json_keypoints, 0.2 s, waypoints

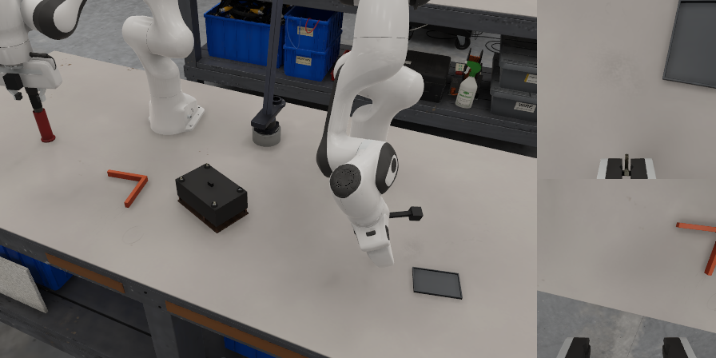R 495 -481 1068, 0 1 -100, -29 96 1, 53. L 404 497 860, -44 32 -84, 86 43 -29, 6. Camera 1274 568 1697, -71 -31 -63, -41 91 1
{"right": {"points": [494.7, -481.3, 1188.3, 505.4, -515.2, 1068.1, 484.3, -445.8, 1068.5]}, "left": {"points": [456.3, 459.4, 961.4, 414.9, 503.0, 856.7, 392.7, 491.9, 864.2]}}

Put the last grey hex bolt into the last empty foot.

{"right": {"points": [462.2, -521.8, 1193.3, 466.8, -557.3, 1073.2, 456.2, -485.5, 1073.5]}, "left": {"points": [450.4, 414.5, 980.0, 411.4, 449.0, 871.4, 393.1, 443.4, 878.2]}}
